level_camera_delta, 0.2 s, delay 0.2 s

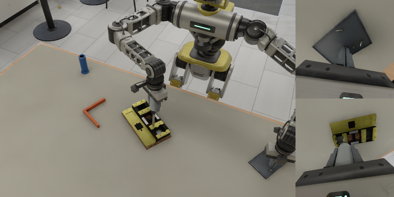R 28 855 746, 0 100 0, -55 0 83, 38. L 533 1024 563, 0 100 0, 97 0 -26, 2. Base. Camera 1799, 0 74 68, 100 0 0

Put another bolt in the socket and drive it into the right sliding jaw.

R500507500500500500490 L494485504502499501499 B500500500
